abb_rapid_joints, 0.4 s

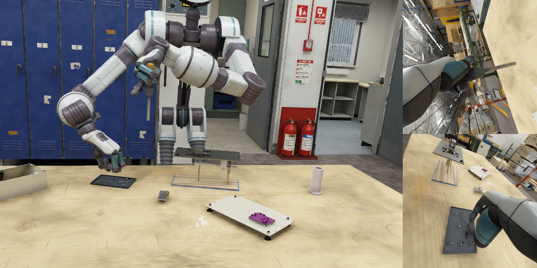R joints 33 44 -13 89 76 -73 -42, 645 -374 45, -10 8 -99, 63 78 0, 0, tips 24 45 133, 27 71 135, 9 54 93. L joints 80 2 -68 95 -6 -84 -7, 791 -205 400, 77 49 -41, -56 83 -5, 0, tips 85 -118 98, 31 -41 87, 8 -44 69. Torso joints 519. Base. Camera 1966 -312 532, -95 20 -24, 19 98 6
T_ROB_R: MoveAbsJ [33.2,44.3,-13.5,89.2,76.3,-72.7,-42.5], vmax, fine, tool0;
T_ROB_R: g_MoveTo 0.0;
T_ROB_R: Set_thumb [24.3,45.3,133.3];
T_ROB_R: Set_index [27.1,71.4,135.2];
T_ROB_R: Set_middle [8.8,54.0,93.0];
T_ROB_L: MoveAbsJ [80.3,2.3,-67.8,95.1,-5.5,-83.7,-6.9], vmax, fine, tool0;
T_ROB_L: g_MoveTo 0.0;
T_ROB_L: Set_thumb [84.6,-117.8,97.8];
T_ROB_L: Set_index [30.9,-41.2,86.9];
T_ROB_L: Set_middle [7.6,-44.4,69.2];
Set_torso [518.5];
Set_base [0.0,0.0,0.0];

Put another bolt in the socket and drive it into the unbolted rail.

T_ROB_R: MoveAbsJ [25.9,44.2,-9.8,97.3,64.1,-64.1,-20.2], vmax, fine, tool0;
T_ROB_R: Set_thumb [24.2,43.1,133.4];
T_ROB_R: Set_index [26.9,73.5,135.2];
T_ROB_R: Set_middle [8.8,54.0,93.2];
T_ROB_L: MoveAbsJ [80.3,2.3,-67.6,95.2,-5.3,-83.8,-6.9], vmax, fine, tool0;
T_ROB_L: Set_thumb [83.5,-118.0,98.4];
T_ROB_L: Set_index [31.8,-42.4,81.4];
T_ROB_L: Set_middle [7.4,-48.5,68.5];
Set_base [0.1,0.0,0.0];
